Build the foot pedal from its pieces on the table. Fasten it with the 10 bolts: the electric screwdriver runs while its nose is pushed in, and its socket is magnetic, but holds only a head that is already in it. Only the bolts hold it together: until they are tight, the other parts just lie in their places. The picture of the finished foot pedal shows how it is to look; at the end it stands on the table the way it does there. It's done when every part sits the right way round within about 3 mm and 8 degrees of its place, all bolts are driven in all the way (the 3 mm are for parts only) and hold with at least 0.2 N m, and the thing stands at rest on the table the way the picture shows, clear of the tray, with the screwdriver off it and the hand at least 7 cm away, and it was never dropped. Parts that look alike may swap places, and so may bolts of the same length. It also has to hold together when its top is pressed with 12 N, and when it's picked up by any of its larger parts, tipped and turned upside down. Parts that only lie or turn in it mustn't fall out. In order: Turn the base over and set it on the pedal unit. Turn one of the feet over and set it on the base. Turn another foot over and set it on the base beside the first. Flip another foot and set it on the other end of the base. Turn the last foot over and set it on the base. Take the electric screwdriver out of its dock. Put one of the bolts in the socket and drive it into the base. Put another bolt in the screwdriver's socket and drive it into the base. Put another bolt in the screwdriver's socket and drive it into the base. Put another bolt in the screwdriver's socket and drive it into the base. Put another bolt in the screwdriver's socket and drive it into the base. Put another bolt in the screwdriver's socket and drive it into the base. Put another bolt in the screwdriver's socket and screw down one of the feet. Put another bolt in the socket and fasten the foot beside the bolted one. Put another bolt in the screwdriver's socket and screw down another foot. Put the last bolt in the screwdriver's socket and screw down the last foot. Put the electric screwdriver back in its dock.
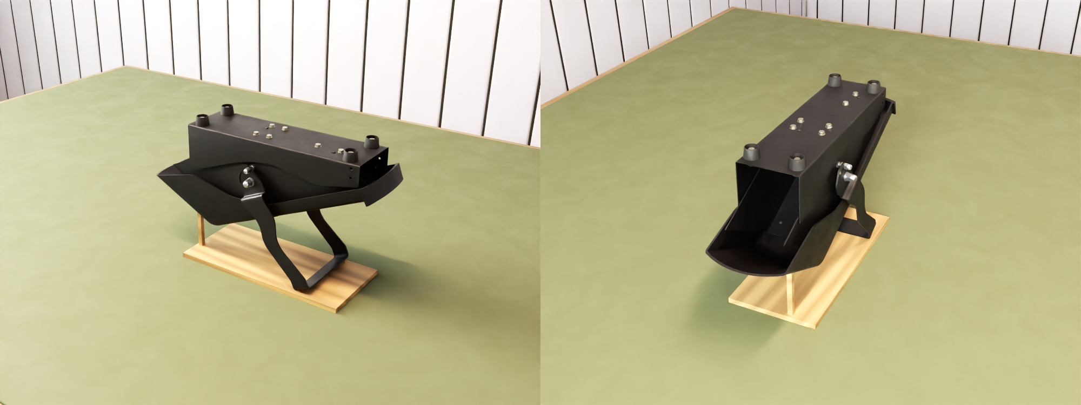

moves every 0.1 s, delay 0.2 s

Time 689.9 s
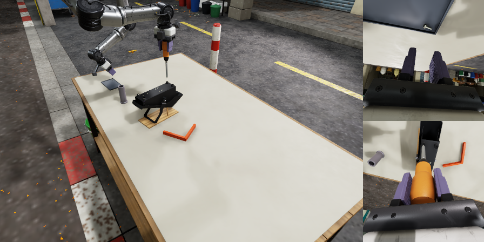C537 R481606539500600500589500454037e410555500 L378683635541585532437501577028e406605674

hold
hold
hold
hold
hold
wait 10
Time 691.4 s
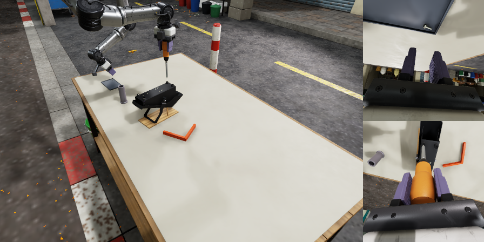C537 R481606539500600500589500454037e410555500 L378683635541585532437501577028e406605674

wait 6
L500500499500500500472
R500500500 L500501500
R500501500 L501503501
R500503500 L501508502
R500505499 L502512502
R499506499 L503513501
R499505499 L503513502
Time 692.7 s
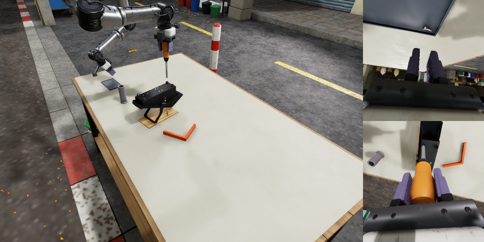C537 R481607539500600500589500454037e409555500 L378685635541585532437501577008e405605673

R500504500 L503512502
R501503500 L502510501
R501503500 L501507500500499500500
R500502499 L500506500
R500502499 L499505499
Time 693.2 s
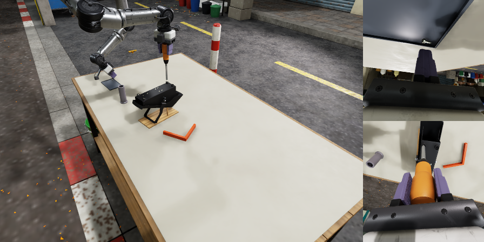C537 R481609539500600500589500454037e409556500 L379691636541585532437501577000e404606671

L498503497
L497501496
R500499500 L496501496
L495500496e499501494
L495498496
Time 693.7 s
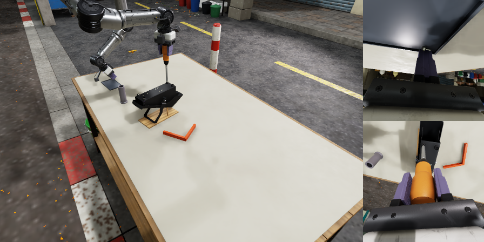C537 R481611539500600500589500454037e409557501 L378693635541585533436501577000e402606669

L497495497
L499492500500498500528
L500492502500492500500
L498492502500483500500
L496493501500476500500
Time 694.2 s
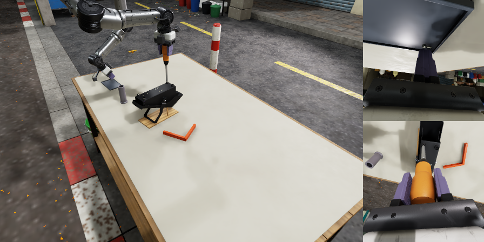C537 R481611539500600500589500454037e409557501 L376691634540585534434501575000e402606669

L496494502500471500500
L496494502500469500500
L496494502500468500500
L495494501500468500500
L495495500501468500500
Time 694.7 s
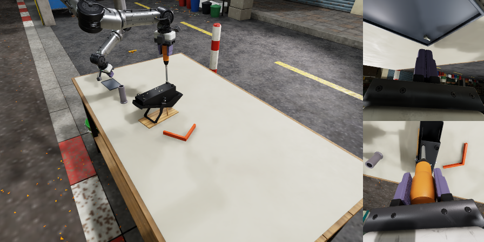C537 R481611539500600500589500454037e409557501 L374688635522585547409501541004e399606673

L495495500500468500500e493497509
L495495500500469500500
L495495500500470500500
L494496499500471500500
L496496499500477500500
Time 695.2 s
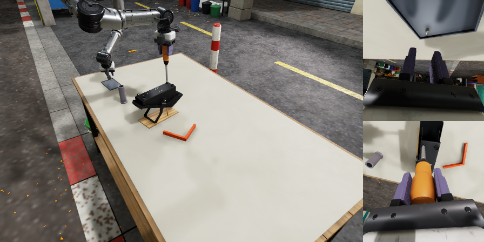C537 R481611539500600500589500454037e409557501 L371685635489585551403501477028e393604680

L499498499500485500500
L500499500500492500500
hold
hold
hold
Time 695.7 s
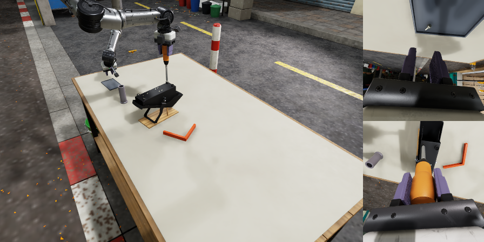C537 R481611539500600500589500454037e409557501 L370683635473585545415501448028e390602683

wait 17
L500500500500500500482
L500502500
R500500500 L500504500
L500508500500499500500
R500501500 L500512500500498500500
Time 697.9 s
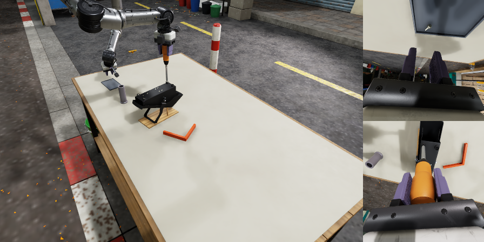C537 R481611539500600500589500454037e409557501 L370684635474585545414501448023e390602683

R501501500 L500514500500498500500
R501501500 L501513500500498500500
R501501500 L501512501
L502511501500499500500
R500500500 L501509500
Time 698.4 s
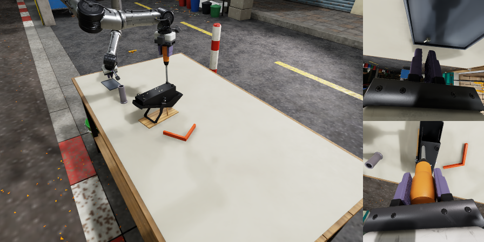C537 R481612539500600500589500454037e409557501 L369690635472585545416501446010e390603680

R500500499 L501506499
L500504500
L499502500500500499490
hold
hold
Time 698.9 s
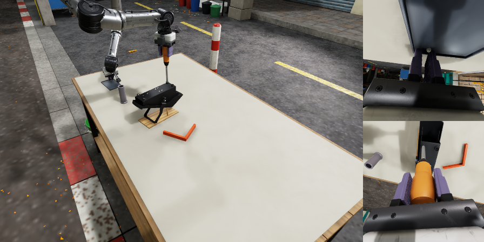C537 R481612539501600501589500454037e409557501 L370694635472585545416501445010e390604678

hold
hold
L502501502500500500500
hold
hold
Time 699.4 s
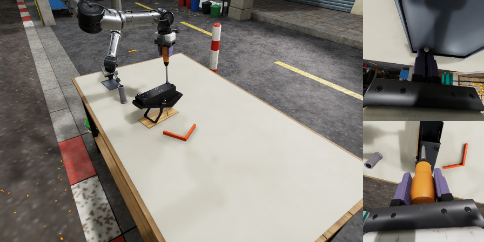C537 R481612539500600501589500454037e409557501 L369694635472585544416501445002e389604678

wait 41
L500500501
L500498501
L500493500
R499500501 L500487499
L504484496498498498500
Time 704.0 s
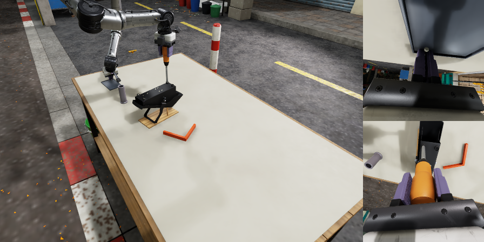C537 R481612539500600500589500454037e409557501 L370693635472585544416501445002e390604678

R499500501 L513484489493495495500
R499500501501500501500 L524488482488493491500
R499500501 L534493475484490487500
R499499501 L540495471482488484500e509497512
L542494469481487482500
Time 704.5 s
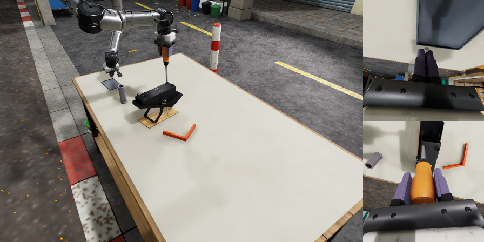C537 R481612539500600501589500454037e409557501 L377686629478592531421501439002e391602686

R500500501 L543493470481487480500
L542493470482487479500
R500500500 L543493470483487479500
R500500500 L543493469484487478500
L544492470486487477500e494504487
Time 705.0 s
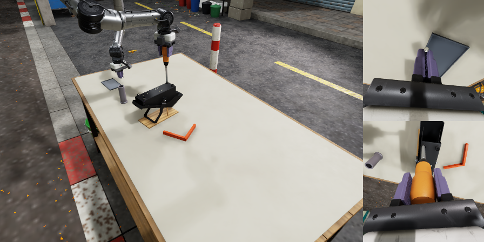C537 R481612539500600500589500454037e409558501 L399682612508600496439502421002e392601688

L544492472487487477500
L546491473488487476500
L547490472489487474500e492507472
L546490473490486473500
L544490476491487475500
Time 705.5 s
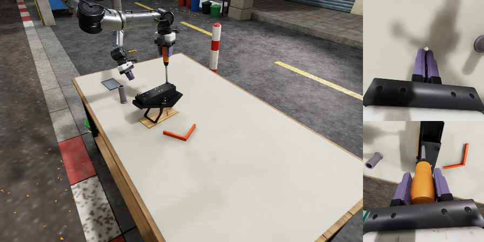C537 R481612539500600501589500454037e409557501 L421678598546586480458501409002e389603681

L534491481493490480500
L522494487496494487500
L512497493498497493500
hold
L501500500500499499500
